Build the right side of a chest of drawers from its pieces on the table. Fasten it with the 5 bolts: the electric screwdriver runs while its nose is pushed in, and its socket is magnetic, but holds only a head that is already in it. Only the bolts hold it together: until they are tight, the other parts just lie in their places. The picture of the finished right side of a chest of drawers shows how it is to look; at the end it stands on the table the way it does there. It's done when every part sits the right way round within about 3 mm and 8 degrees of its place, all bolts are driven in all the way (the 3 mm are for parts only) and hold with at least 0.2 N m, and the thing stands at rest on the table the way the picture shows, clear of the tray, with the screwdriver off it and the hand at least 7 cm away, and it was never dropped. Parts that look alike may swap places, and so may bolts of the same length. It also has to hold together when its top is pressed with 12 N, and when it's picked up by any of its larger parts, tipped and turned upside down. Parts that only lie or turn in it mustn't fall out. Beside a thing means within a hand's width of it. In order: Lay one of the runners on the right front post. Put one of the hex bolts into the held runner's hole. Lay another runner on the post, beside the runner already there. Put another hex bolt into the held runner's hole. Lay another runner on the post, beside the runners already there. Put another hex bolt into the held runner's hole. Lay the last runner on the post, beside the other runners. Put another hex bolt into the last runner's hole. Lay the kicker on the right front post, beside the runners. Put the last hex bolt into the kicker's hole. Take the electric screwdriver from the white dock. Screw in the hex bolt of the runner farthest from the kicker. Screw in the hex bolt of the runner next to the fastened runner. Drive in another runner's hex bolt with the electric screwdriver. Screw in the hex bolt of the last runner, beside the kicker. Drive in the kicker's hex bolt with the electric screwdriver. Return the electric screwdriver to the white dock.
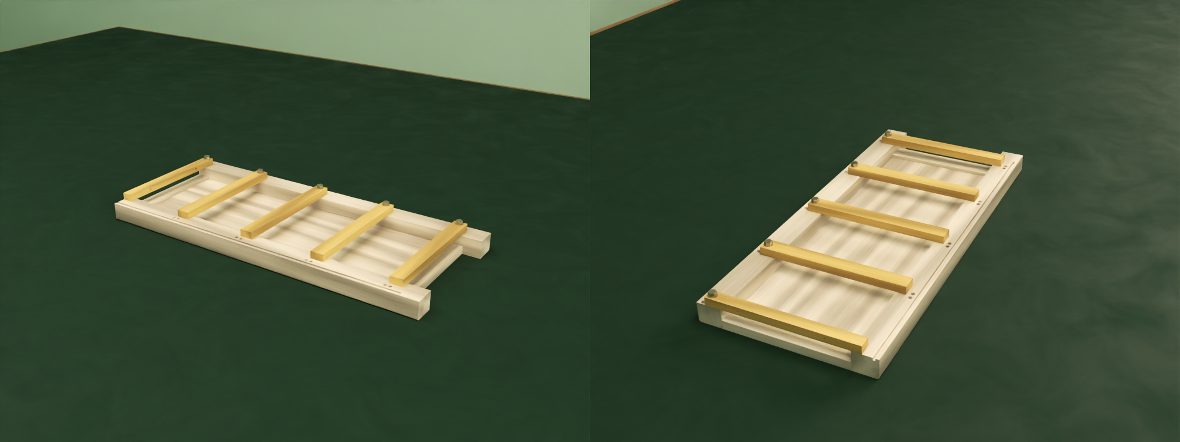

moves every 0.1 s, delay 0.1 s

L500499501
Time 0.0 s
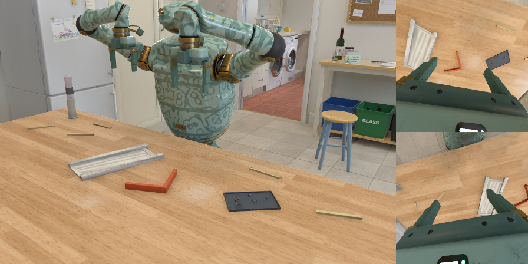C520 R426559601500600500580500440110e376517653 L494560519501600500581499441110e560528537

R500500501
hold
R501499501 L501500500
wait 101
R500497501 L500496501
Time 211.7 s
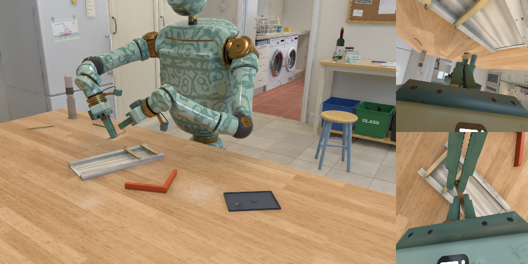C520 R425610543539591484505481402011e387560623 L431601546423556531464502407006e538598543

L499500499
L499501501
L500501502
L501500502
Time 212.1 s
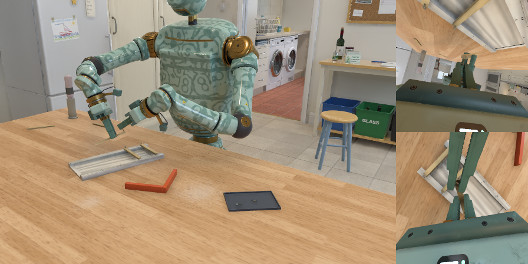C520 R425611543539591484505481402011e387560623 L430601546423556531464502407006e538598542

hold
L501499500
hold
L501499499
L500499499
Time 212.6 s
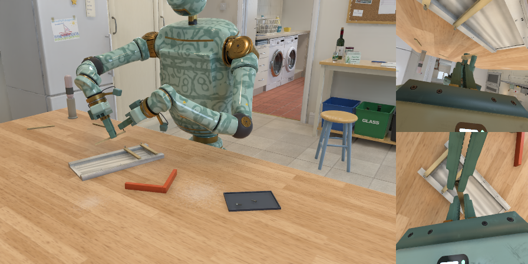C520 R425610543539591484505480402011e387560623 L431601546423556531464502407006e538598543

hold
L500500501
L500500502
hold
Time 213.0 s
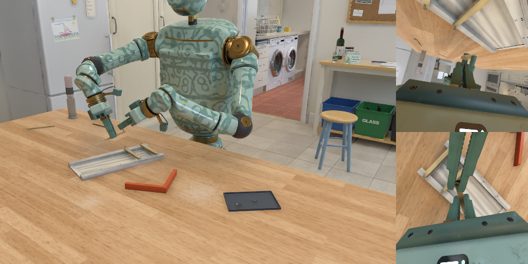C520 R425610543539591484505481402011e387560623 L431601546423556531464502407006e538598542

L501499501
hold
L501499500
L501500500
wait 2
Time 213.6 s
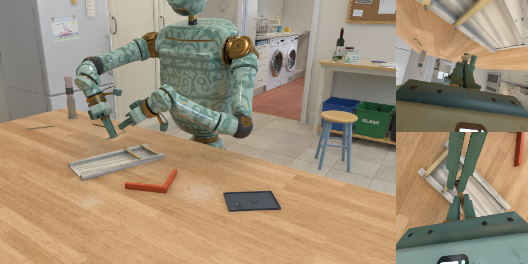C520 R425610543539591484505481402011e387560623 L431601546423556531464502407006e538598543

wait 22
L501500500
L501501500
L502502500
L502503500
L502503500
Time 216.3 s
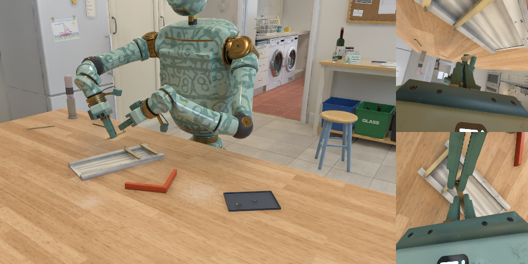C520 R425610543539591484505481402011e387560623 L431602546423556531464502407006e539598543

hold
L501500500
hold
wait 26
L500500500500500500514
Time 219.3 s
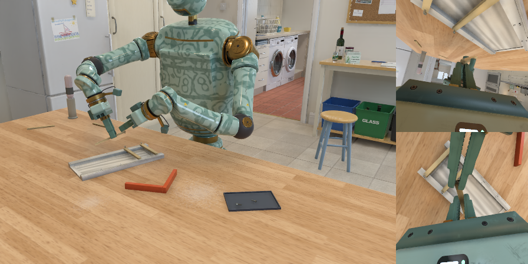C520 R425610543539591484505481402011e387560623 L432603546423556531464502407006e539599543

L500500500500500500507
hold
hold
L500498501
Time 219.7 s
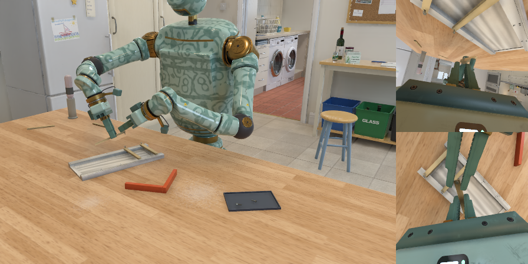C520 R425610543539591484505481402011e387560623 L431603546423556531464502407013e539599543

L501497501
L502497501
L504493499
L507489498
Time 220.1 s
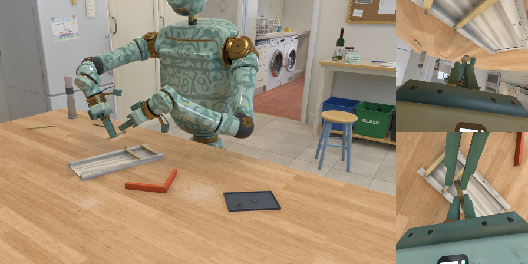C520 R425610543539591484505481402011e387560623 L432602546423556531464502407013e539598543

R501500500500498501500 L512486497500499498500
R501500500499495502500 L517484495500499496500
R500501499497491503500 L523486494500498493500e512487486
R500502498495486505500 L529490493501496488500
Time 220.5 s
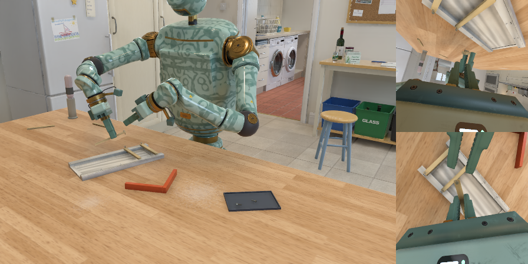C520 R425611543538591485511480403011e387560622 L438596544425560529466503406013e543595539

R500503498494480507500 L536497490501493483500
R500503497493475509500 L542503488501491479500
R500503496492472509500 L546508488500490476500
R500503496493471509500 L547512488499489474500
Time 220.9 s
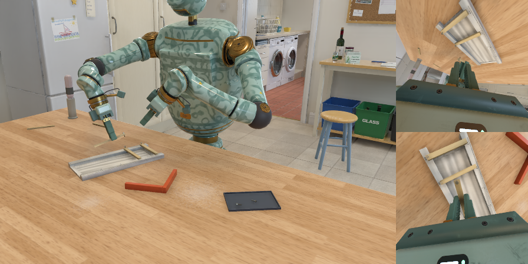C520 R425612542532594488545473415011e389561620 L455595539441578522479512403013e552585530

R499504496493470510500 L548515487498487473500
R500504495493469510500 L550516487498486474500e516474490
R500504496494469509500 L548516488497487476500
R499504497495469509500 L544517489496487477500
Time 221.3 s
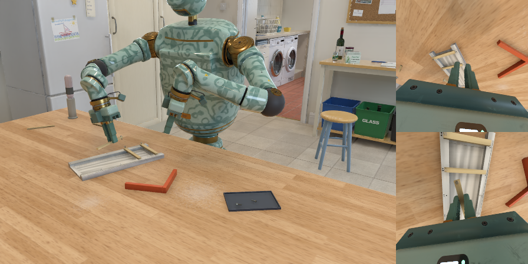C520 R425614540524597491582475448011e393562615 L476602533471595510504512401013e560572524

R499504497496469509500 L537515491495489481500
R499504496496469508500 L530511494496491485500
R500504495497469508500 L521508496497494489500
R499504495498468508500 L513505497498496493500
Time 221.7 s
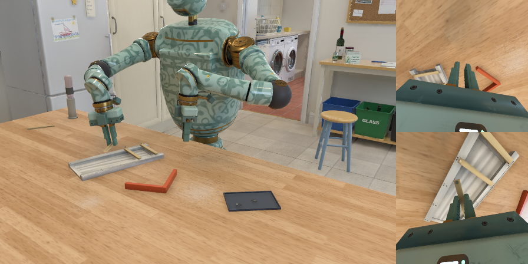C520 R424616538515599495599485494011e397563612 L491608530496600501521502402013e564564523

R499505496499469508500 L507502499499498496500
R500505496499470507500
R500507497499473506500
R500508497500478505500
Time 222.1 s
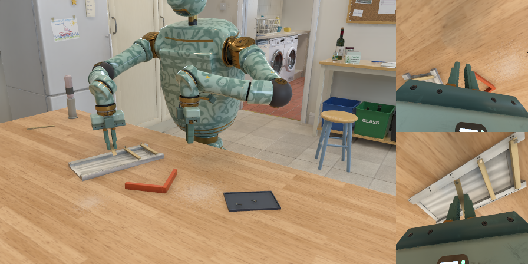C520 R424619536506600498591496540011e402563608 L494609529500600500524500403013e565563522

R500508498500484504500
R500508499500489502500
R500507500500494501500
R500504500500498501500
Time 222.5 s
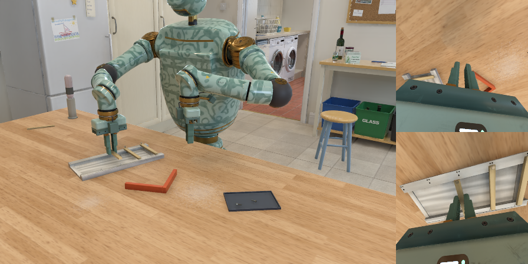C520 R423623535501600499580499560011e405565606 L494609529501600500524500403013e564563522

R500502500
hold
hold
hold
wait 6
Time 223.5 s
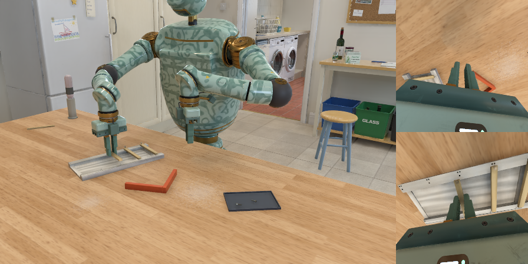C520 R423624535501600499580500560011e406566606 L494609529500600500524500403013e564563522

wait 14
R501500501
R501500503
R500502505
R500503506501500500500
R500504505501500501500
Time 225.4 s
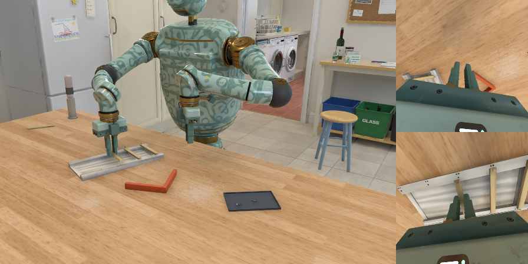C520 R423625537501600499580500560011e405566607 L494609529500600500524500403013e564563522

R500504503501500501500
R500503502
hold
R500501500
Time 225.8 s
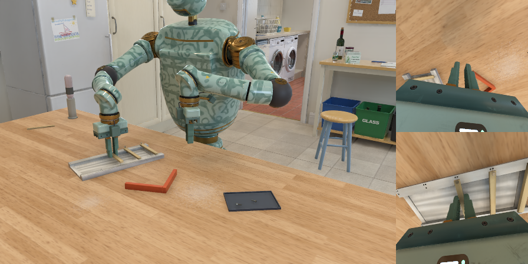C520 R423626538500600501580500560011e405567607 L494609529500600500524500403013e564563522

R500502499
R501501500500501500500
R500500501
hold
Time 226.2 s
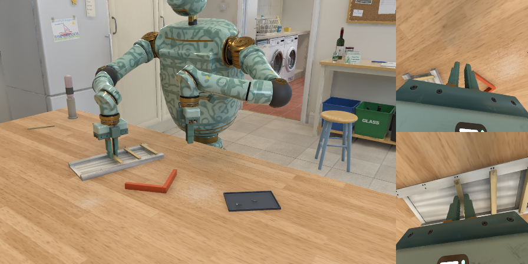C520 R424627538500600501580500560011e406567607 L494609529500600500524500403013e564563522

R499500501
R500500501
R501500502500499500500
hold
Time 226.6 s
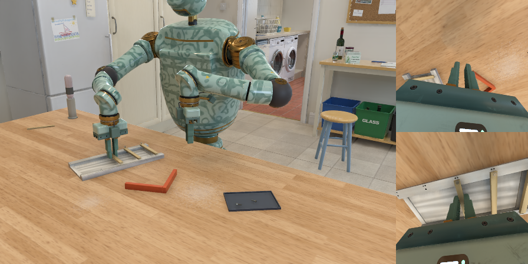C520 R423627538500600501580500560011e405568607 L494609529500600500524500403013e564563522

R502500501
R502500500
R501500500500500500500
R500501500
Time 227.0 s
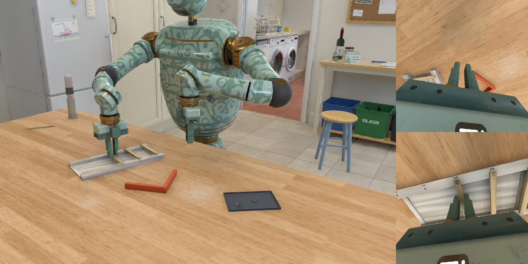C520 R424627538500600501580500560011e405568607 L494609529501600500524500403013e564563522

hold
R500501501500500500500
R500501501
R500501501500500500500
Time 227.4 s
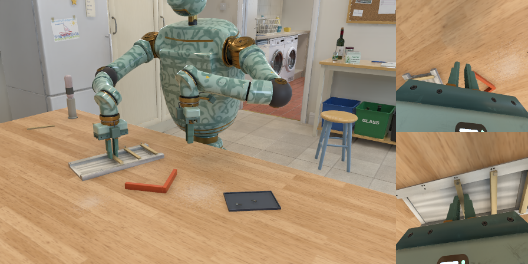C520 R424628538500600500580500560011e405568608 L494609529500600500524500403013e564563522

hold
hold
hold
hold
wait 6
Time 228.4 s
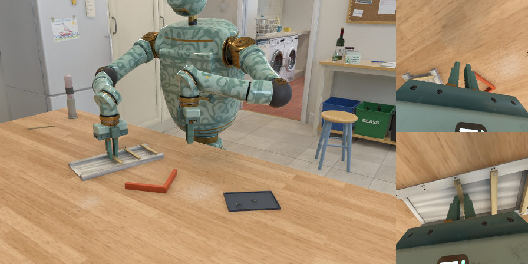C520 R423628538500600499580500560011e405568608 L494609529500600500524500403013e564563522

hold
hold
hold
hold
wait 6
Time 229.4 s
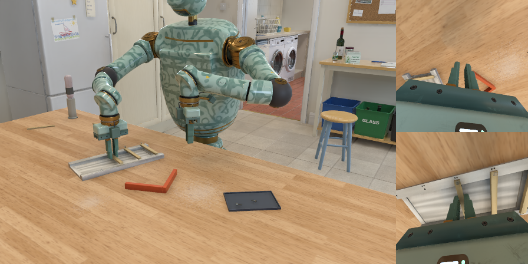C520 R423628538500600499580500560011e405568608 L494609529500600500524500403013e564563522

hold
hold
hold
hold
hold
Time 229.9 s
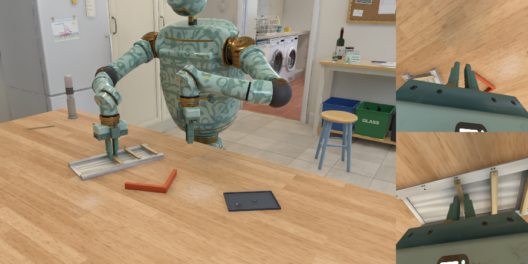C520 R423628538500600500580500560011e405568608 L494609529500600500524500403013e564563522

hold
hold
hold
hold
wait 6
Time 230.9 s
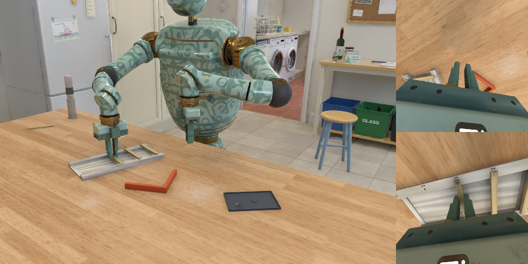C520 R423628538500600500580500560011e405568608 L494609529500600500524500403013e564563522

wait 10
R500500501500499500514
R500500501500499500507
hold
R501499500500500500505
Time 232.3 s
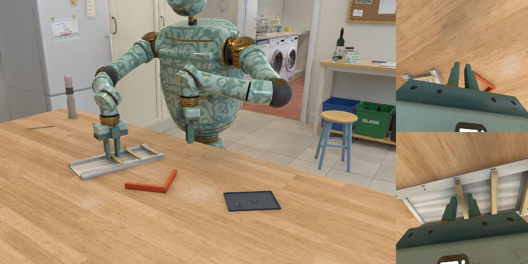C520 R423628538500600500580500560019e405568608 L494609529500600500524500403013e564563522

hold
R500499501
hold
R500497500
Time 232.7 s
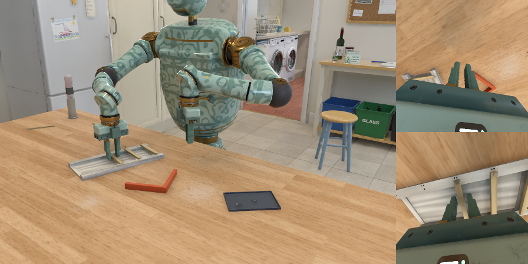C520 R424628538500600500580500560024e405568608 L494609529500600500524500403013e564563522

R501493500
R501488501
R500484501
R500483501
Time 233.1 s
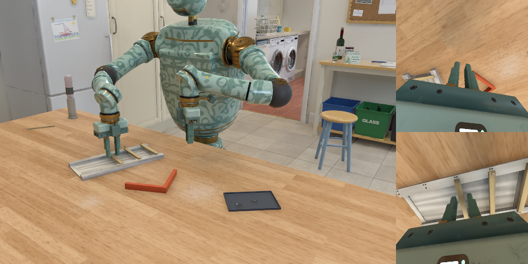C520 R424625538500600500580500560024e404567608 L494609529500600500524500403013e564563522

R501484501
R500487500
R500491499
hold
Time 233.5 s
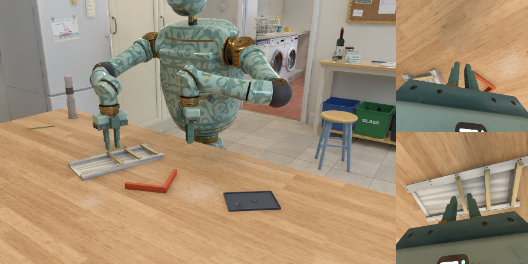C520 R424618538500600500580500560024e403563607 L494609529500600500524500403013e564563522

hold
hold
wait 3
B493501500
B480503500
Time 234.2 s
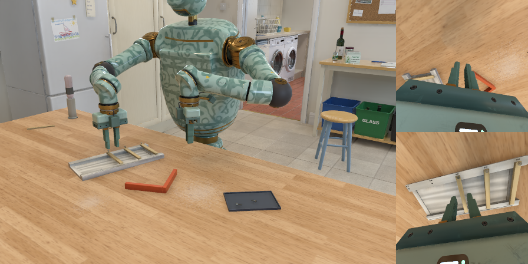C520 R424618538500600500580500560024e403563607 L494609529501600500524500403013e564563522

B465505500
B454506500
B450506501
B453506501
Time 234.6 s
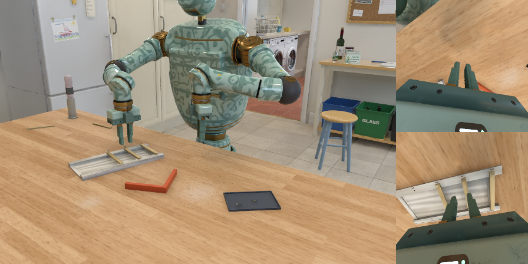C520 R436617550500600500580500560024e413563617 L506608542500600500524500403013e575563532

B460505500
B473504500
B487502500
hold
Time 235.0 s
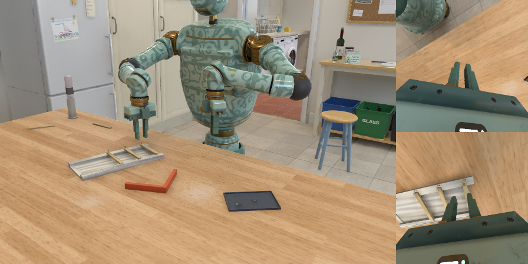C520 R447617561500600500580500560024e425563630 L517608553500600499524499403013e587563545

hold
hold
L501499501
hold
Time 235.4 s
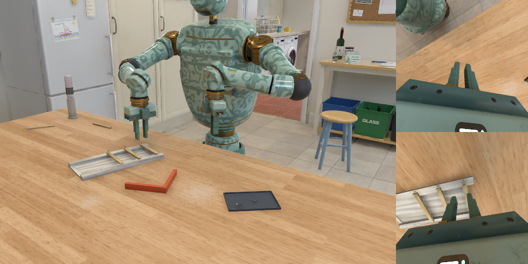C520 R447617561500600500580500560024e425563630 L516608553500600500524500403013e587563545

hold
hold
hold
hold
hold
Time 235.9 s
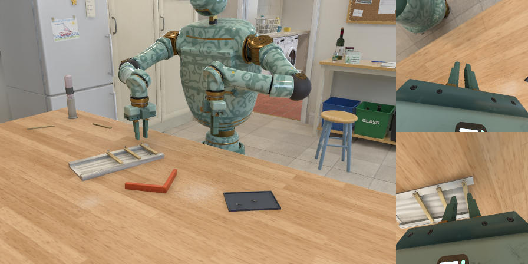C520 R446618561500600500580500560024e425563630 L516609552500600500524500403013e587563545

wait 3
R498499503500503500500
R495498508500507500505
R489497514500514500500
R484497520500521500500
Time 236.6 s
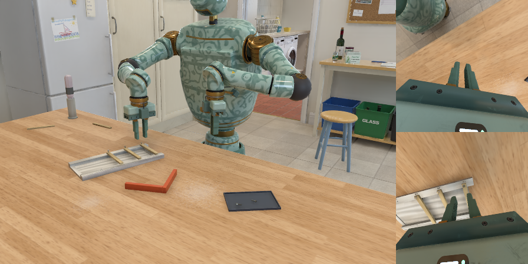C520 R445617562500600500583500556027e424563631 L516609552500600500524500403013e587563545

R478497527500529500500
R473496533500536499500
R471496537501540499500
R470496539501541499505
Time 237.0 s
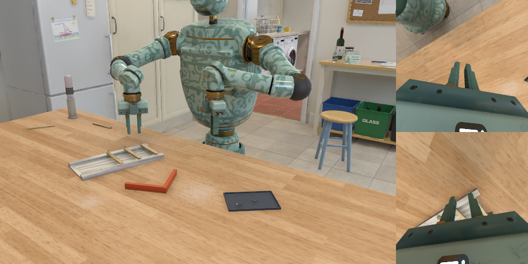C520 R436616574500600499599500517029e412561642 L516609552500600500524500403013e587563545

R469496541501542500500
R469497541501542500506
R469500541501542499500
R468502541501543499500
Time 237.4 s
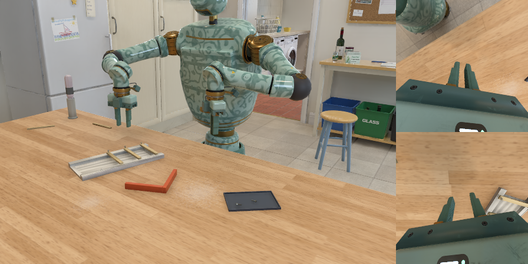C520 R423615591500600499589500455036e400556660 L516609552500600500524500403013e587563545

R469503540500542499500
R470504541500542500505
R471504540501542500500
R470504539501542500500
